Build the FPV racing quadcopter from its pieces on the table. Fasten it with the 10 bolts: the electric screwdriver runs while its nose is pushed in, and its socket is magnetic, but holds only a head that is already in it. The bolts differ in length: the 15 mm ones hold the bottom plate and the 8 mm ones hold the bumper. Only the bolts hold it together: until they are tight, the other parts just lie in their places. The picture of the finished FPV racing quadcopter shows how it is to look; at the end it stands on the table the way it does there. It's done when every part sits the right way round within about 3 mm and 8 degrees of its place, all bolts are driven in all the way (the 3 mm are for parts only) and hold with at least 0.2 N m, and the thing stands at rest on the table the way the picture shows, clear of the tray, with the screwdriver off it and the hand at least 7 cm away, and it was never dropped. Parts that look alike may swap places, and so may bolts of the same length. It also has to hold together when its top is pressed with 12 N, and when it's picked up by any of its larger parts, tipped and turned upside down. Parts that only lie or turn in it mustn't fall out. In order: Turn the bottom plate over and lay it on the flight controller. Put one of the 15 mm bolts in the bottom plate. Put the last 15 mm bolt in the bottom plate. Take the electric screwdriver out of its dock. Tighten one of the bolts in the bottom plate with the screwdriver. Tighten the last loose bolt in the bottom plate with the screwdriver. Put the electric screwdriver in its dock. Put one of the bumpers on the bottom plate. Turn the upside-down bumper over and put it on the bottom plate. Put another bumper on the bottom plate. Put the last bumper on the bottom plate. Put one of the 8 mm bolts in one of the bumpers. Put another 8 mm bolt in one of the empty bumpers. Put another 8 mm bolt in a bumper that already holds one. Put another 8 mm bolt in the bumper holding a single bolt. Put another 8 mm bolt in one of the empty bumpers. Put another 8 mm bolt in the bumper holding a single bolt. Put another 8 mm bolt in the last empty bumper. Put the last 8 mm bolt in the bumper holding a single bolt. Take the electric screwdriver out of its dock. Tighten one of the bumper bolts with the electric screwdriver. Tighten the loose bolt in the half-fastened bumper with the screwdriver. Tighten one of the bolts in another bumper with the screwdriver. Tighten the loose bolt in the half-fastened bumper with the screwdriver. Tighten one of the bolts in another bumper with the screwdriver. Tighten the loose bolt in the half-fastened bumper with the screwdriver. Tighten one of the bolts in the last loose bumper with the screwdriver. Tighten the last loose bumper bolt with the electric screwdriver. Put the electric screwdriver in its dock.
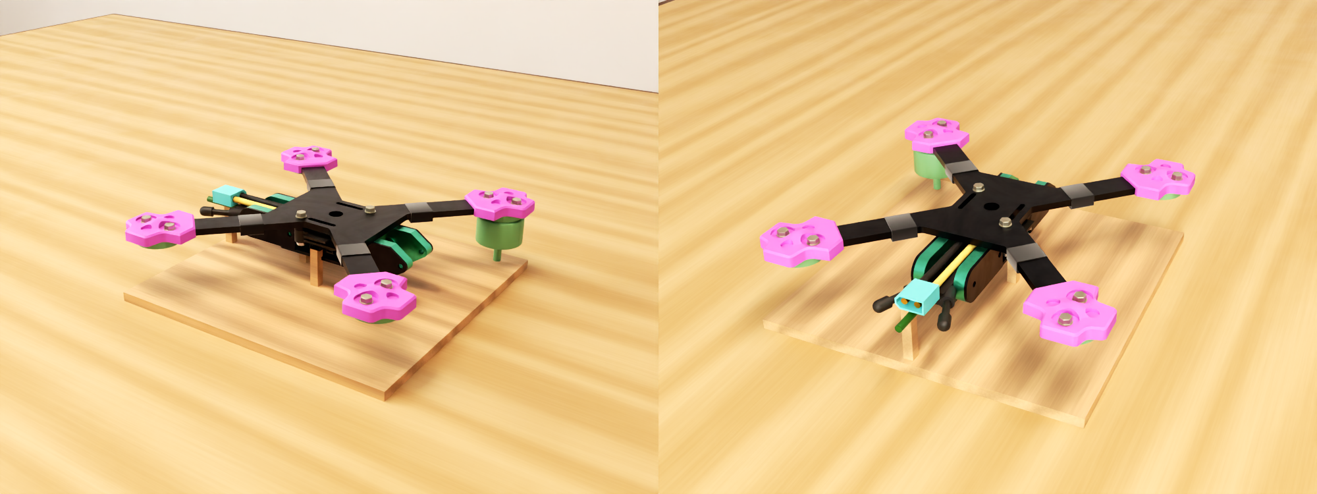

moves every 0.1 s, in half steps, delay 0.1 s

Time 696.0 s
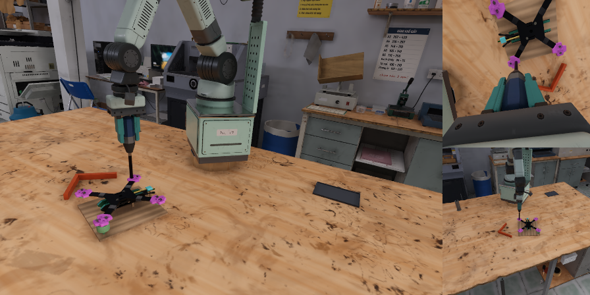C522 R434571429499600501420500440034e462444465

R500506502
hold
R498506500
hold
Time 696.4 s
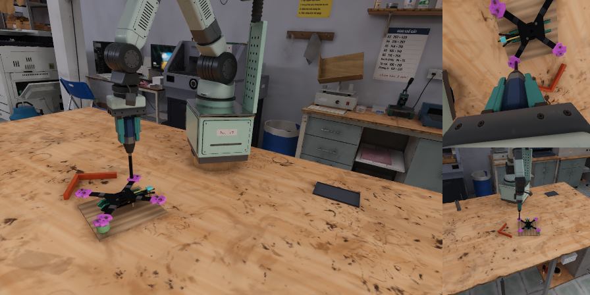C522 R434571430499600500420500440034e462444466

hold
hold
hold
hold
